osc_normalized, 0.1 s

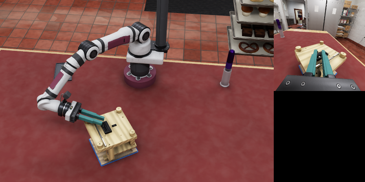R 449 -108 156, 12 97 -19, 99 -13 0, 15. Camera 1340 169 1224, -71 -10 -70, -13 99 -1

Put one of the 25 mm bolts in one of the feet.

[-0.065, -0.040, 0.047, -0.058, -0.017, 0.031, 0.58]
